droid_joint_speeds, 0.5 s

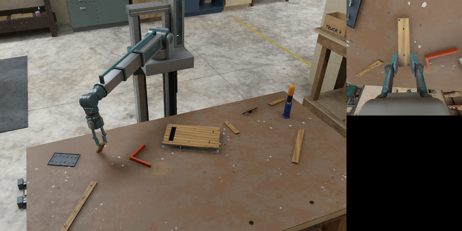R joints 44 87 175 164 15 -79 -65, 684 -535 110, 28 9 -96, -33 95 -1, 28. Torso joints 640. Base. Camera 2113 -634 1209, -78 27 -56, 34 94 -2

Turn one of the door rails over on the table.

[0.18, -0.09, -0.026, -0.026, 0.75, 0.20, -0.39, 0.79, 0.000, 0.000, 0.000, 0.000]
